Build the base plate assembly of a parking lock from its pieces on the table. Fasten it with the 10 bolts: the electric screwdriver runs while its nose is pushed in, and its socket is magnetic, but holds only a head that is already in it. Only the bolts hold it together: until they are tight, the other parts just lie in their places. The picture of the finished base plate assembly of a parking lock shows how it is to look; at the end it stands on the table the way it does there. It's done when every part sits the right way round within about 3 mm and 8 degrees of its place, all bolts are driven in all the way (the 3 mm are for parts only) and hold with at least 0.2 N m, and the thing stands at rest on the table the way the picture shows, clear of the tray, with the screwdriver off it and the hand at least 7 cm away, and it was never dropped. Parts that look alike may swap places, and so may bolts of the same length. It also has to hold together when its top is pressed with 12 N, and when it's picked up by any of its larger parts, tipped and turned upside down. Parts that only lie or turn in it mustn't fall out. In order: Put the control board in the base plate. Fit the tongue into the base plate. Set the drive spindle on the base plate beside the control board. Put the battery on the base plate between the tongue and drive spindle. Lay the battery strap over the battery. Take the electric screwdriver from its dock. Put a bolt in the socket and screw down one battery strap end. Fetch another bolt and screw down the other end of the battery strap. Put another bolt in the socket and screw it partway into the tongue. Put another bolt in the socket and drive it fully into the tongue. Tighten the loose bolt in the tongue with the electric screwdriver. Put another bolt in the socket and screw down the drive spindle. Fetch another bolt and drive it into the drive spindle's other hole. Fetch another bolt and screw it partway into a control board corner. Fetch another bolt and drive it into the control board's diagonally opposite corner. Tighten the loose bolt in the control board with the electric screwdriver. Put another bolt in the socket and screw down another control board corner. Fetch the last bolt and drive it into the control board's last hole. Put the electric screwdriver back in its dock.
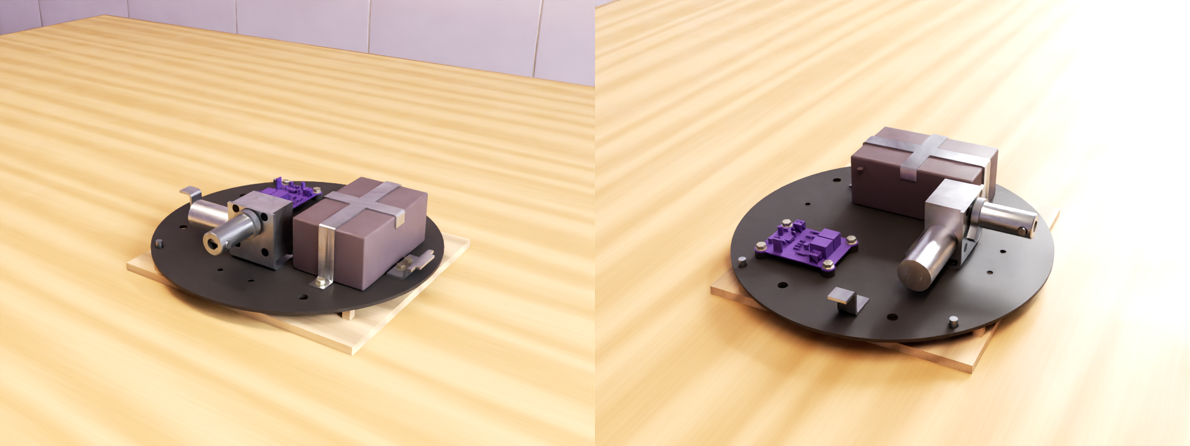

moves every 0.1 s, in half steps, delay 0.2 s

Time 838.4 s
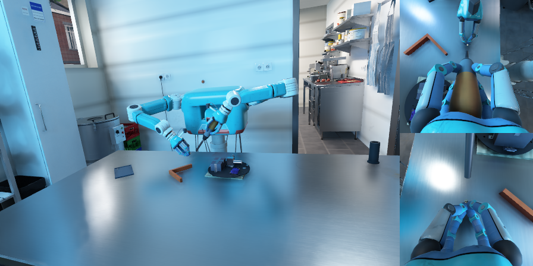C514 R474610565563575478428544446000t500496623i506500622m500506623r492500621e390553624 L508577552439577519465452580027t500522622i519500622m500482622r482500622e613529551

Li458495458m501540464r539491469
Li458495458m501540464r539491469
Li458495458m501540464r539491469
Li458495458m501540464r539491469
Li458495458m501540464r539491469
Li458495458m501540464r539491469
Li458495458m501540464r539491469
Li458495458m501540464r539491469
Li458495458m501540464r539491469
Li458495458m501540464r539491469
Li458495458m501540464r539491469
Li458495458m501540464r539491469
Li458495458m501540464r539491469
Li458495458m501540464r539491469
Li458495458m501540464r539491469
Li458495458m501540464r539491469
Li458495458m501540464r539491469
Li458495458m501540464r539491469
Li458495458m501540464r539491469
Li458495458m501540464r539491469
Li458495458r539491469
Li458495458r539491469
Li458495458r539491469
Li458495458r539491469
Li458495458m501540465r539491469
L501494501503498500500i458495458m501540465r539491469
L504492501510486496500i458495458m501540464r539491469
L507490501518474493500i458495458m501540464r539491469e503482506
L510486502527462490500i458495457m501540464r539491468
L513484502531456489500i458495457m501540464r539491468
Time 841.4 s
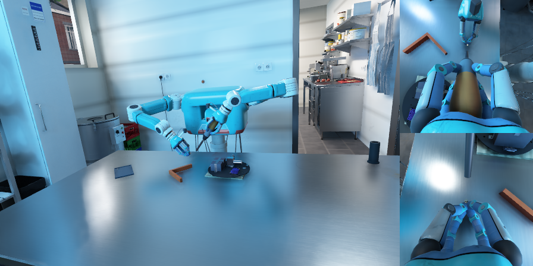C514 R474611565563575478428544446000t500496623i506500622m500506623r492500621e390553624 L509577552439577519455447572027t500522622i519500622m500482622r482500622e613527552

L513484502533454490500i458495458m501540465r539491469
L510486502531456489500i458495458m501540465r539491469
L508486500526466492500i458495457m501540464r539491468
L507490501517476495500i458495458m501540464r539491469
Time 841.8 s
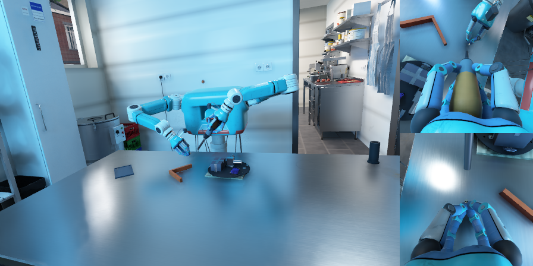C514 R474610565563575478428544446000t500496623i506500622m500506623r492500621e390553624 L511575552439578518434438543027t500522622i519500622m500482622r482500622e615523553

L506492503509488497500i458495457m501540464r539491468
Li458495458m501540465r539491469
Lt500473484i458495458m501540465r539491469
Li458495457m501540464r539491468
